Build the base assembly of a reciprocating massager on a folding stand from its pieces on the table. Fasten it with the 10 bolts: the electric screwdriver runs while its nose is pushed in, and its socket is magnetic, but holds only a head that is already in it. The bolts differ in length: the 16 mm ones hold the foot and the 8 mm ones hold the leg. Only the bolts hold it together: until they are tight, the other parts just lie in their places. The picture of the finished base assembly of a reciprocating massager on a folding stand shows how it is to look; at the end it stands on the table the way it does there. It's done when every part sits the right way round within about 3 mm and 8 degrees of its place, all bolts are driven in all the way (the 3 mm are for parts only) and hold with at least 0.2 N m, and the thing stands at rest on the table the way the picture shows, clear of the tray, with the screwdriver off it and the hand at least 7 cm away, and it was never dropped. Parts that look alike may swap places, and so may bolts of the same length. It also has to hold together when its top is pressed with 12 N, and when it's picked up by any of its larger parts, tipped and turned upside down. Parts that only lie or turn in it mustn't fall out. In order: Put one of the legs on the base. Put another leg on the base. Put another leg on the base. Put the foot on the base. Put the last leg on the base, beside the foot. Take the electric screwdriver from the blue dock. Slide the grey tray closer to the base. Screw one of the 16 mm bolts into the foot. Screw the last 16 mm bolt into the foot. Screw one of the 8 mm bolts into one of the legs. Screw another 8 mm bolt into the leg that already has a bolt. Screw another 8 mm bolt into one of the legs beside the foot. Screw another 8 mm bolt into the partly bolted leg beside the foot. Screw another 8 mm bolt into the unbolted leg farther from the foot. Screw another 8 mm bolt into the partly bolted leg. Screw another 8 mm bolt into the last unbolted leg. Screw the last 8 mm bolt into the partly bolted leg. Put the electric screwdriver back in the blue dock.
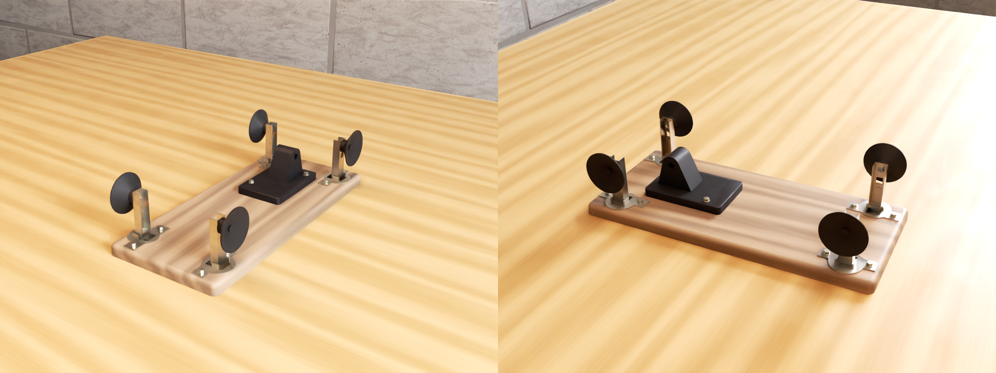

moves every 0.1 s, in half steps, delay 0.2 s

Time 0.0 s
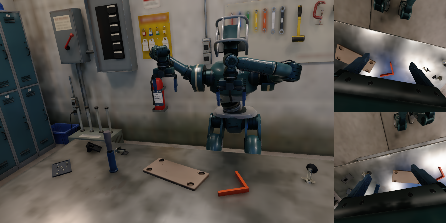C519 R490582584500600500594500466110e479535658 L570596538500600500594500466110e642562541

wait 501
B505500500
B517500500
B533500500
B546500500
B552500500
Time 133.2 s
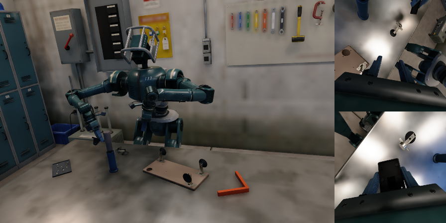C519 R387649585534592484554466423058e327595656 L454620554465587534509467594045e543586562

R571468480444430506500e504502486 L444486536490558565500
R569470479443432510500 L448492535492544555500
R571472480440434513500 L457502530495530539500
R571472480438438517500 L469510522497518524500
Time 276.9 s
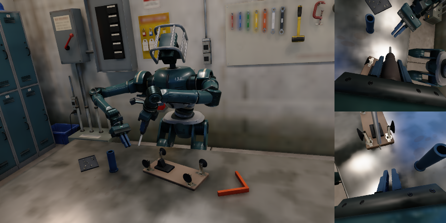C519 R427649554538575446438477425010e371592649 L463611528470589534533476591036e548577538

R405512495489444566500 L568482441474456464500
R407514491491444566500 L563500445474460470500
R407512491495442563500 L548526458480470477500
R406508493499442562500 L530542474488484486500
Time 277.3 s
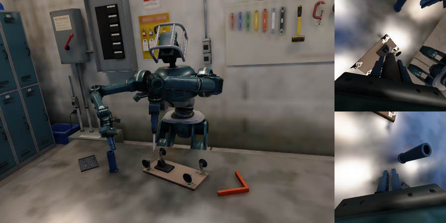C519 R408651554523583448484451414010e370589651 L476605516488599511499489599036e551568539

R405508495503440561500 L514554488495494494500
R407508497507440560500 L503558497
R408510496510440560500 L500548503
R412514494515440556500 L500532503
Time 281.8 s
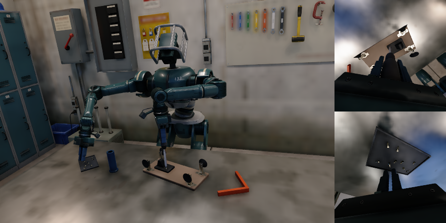C519 R364662551482590460590500457010e371588643 L484622510499600500483500599036e554574538

hold
hold
hold
hold
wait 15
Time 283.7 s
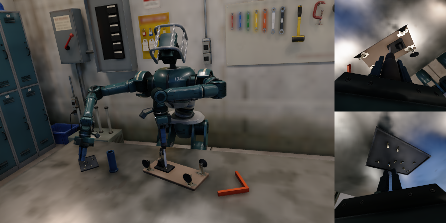C519 R364662551482590460590500457010e371588643 L484622510499600500483500599036e554574538

hold
hold
hold
hold
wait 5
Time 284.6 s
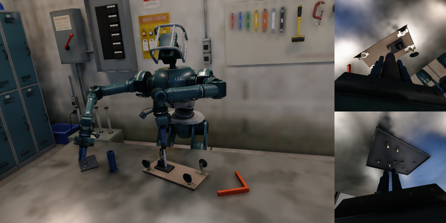C519 R364662551482590460590500457010e371588643 L484622510499600500483500599036e554574538

hold
hold
hold
hold
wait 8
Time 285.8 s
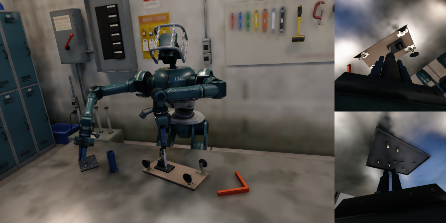C519 R364662551482590460590500457010e371588643 L484622510499600500483500599036e554574538

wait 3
R500500500500502500500
R501504502500506500500 L497498497
R503508503500512500500 L495500497
R503512500500514500500
R503512500500512500500 L498502501
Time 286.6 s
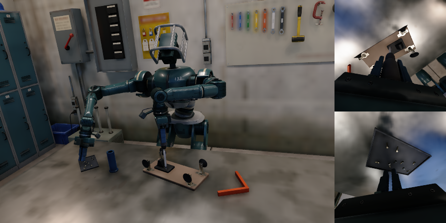C519 R364663551480590461589500454010e371589643 L483622510499600500483500599036e554574538

R500512500500508500500
R500510500500504500500 L501502502
R500508500 L500502500
R500504500
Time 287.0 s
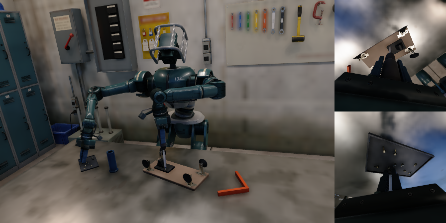C519 R364665551477590463585499447010e371590641 L483623510499600500483500599036e553574538

L498500501
R500500500500500500490 L498502501
hold
hold
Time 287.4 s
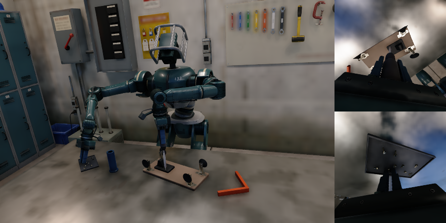C519 R364666551477590463585500447010e372590641 L483624510499600500483500599036e553574538

hold
hold
hold
hold
hold
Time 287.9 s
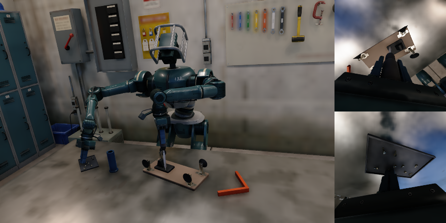C519 R364666551477590463585500447002e372590641 L483624510499600500483500599036e553574538

hold
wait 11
R500498500
R502490499 L500500500
R511480501499506496500 L502500499
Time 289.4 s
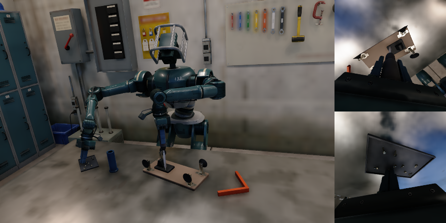C519 R364666551477590463585500447002e372590641 L483624510499600500483500599036e553574538

R530472503497518487500
R551470503494532478500 L502500499
R574476502494548468500
R591482500494558460500
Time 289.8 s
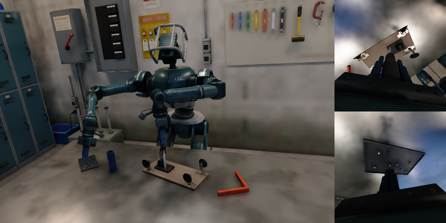C519 R369661551480591463579493439002e371589642 L483624510499600500483500599036e553575538

R598484502496564456500 L498502501
R599484504497566457500e504496483 L497500503
R600482505500566457500
R605480504501568456500
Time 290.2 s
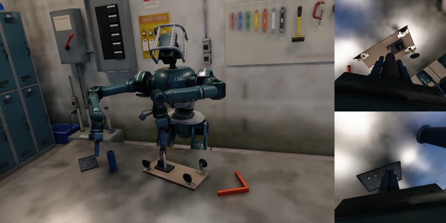C519 R389657551491594466539472412002e372589640 L483624510499600500483500599036e553575538

R603482505506568458500
R602480504508568458500
R600482502510568460500e511504464
R600484502512568463500
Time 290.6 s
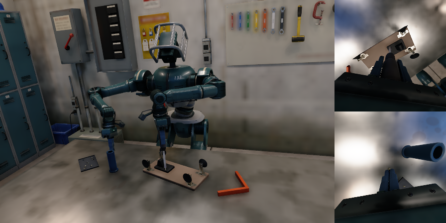C519 R412652552505595469481471406002e373589635 L483624510499600500483500599036e553574538

R596484503514564464500
R581488504513552470500
R554494501510536478500
R530498500505522488500
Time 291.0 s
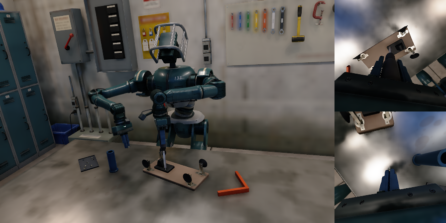C519 R433649553518595473433491426002e376591627 L483624510499600500483500599036e553574538

R511500501503510495500
hold
hold
hold
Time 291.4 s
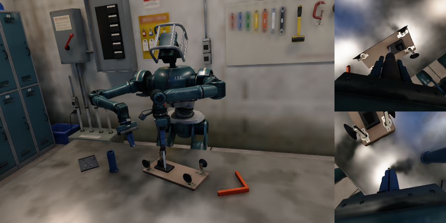C519 R439648553522594474423500436002e377592624 L483624510499600500483500599036e553574538

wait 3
L500500500
L500502500
L500504500
hold
L502502499
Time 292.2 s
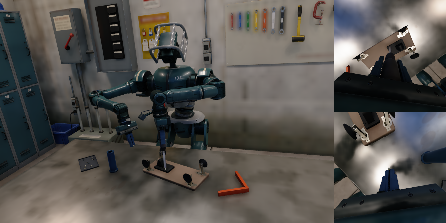C519 R439648553522594474423500436002e377592624 L483625510499600500483500599036e553574538

L502502499
L502502499
L500502500
hold
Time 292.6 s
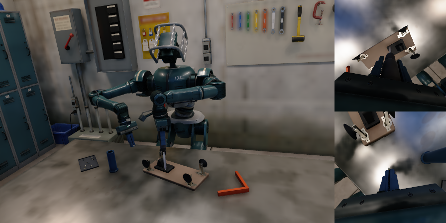C519 R439648553522594474423500436002e377592624 L483625510499600500483500599036e553575538

hold
L500500500
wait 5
L502502499
hold
L503500500
hold
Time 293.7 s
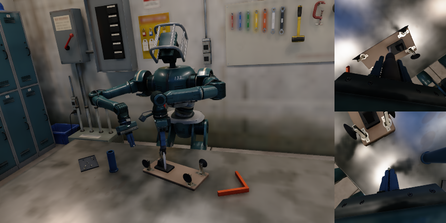C519 R439648553522594474423500436002e377592624 L483626510499600500484500599036e553575538

L500502500
hold
L497502500
hold
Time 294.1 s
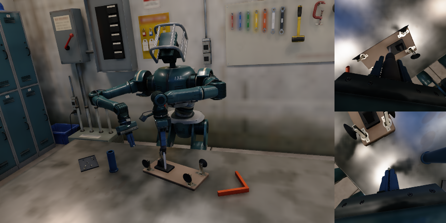C519 R439648553522594474423500436002e377592624 L483626510499600500483500599036e554575538

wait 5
L500504500
L500506500
L500508500
L500510500
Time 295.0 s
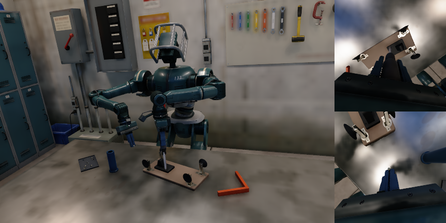C519 R439648553522594474423500436002e377592624 L483626510499600500483500599036e553575538

L500512500
hold
L502510499
hold
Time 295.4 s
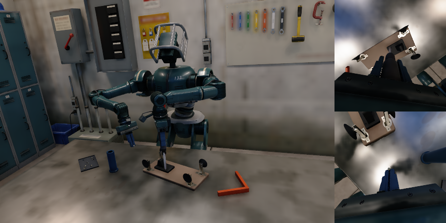C519 R439648553522594474423500436002e377592624 L483627510499600500483500599036e553575538

hold
hold
hold
hold
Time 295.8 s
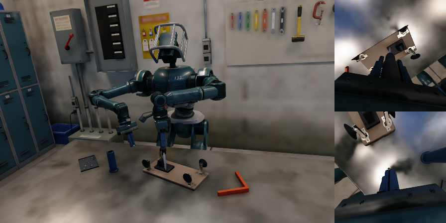C519 R439648553522594474423500436002e377592624 L483627510499600500483499599036e553576538

hold
hold
hold
hold
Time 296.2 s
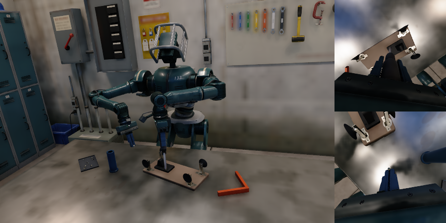C519 R439648553522594474423500436002e377592624 L483627510499600500483499599036e553576538

L499508498
L499504498
L500498500
L500490500
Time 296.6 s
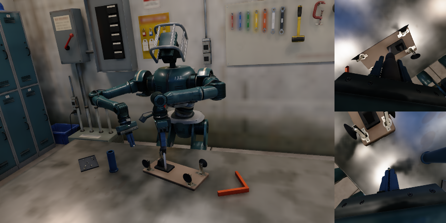C519 R439648553522594474423500436002e377592624 L483627510500600500483500599036e553575538

L499484498
L500478500
L501476502
L503484500
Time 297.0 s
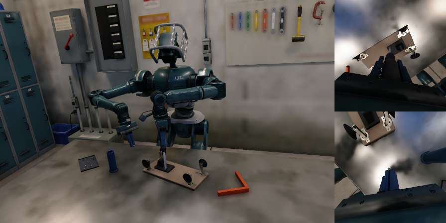C519 R439648553522594474423500436002e377592624 L483624510499600500483500599036e553574538

L501490502500498500500
hold
hold
hold
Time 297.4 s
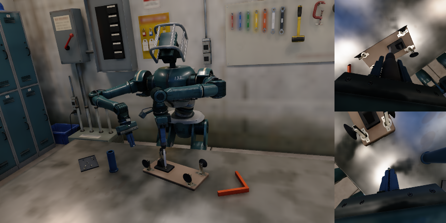C519 R439648553522594474423500436002e377592624 L483622510499600500483500599036e554573538

hold
hold
hold
hold
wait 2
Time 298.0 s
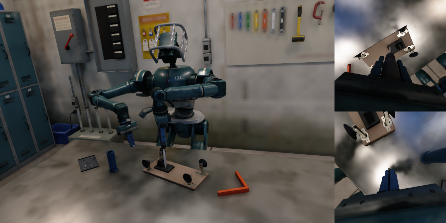C519 R439648553522594474423500436002e377592624 L483621510499600500483500598036e554573538

hold
hold
hold
hold
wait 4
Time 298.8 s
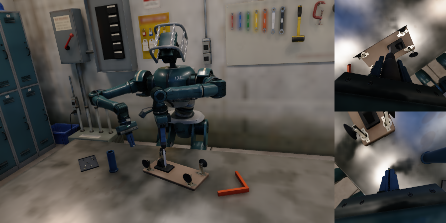C519 R439648553522594474423500436002e377592624 L483622510499600500483500598036e554573538

hold
hold
hold
hold
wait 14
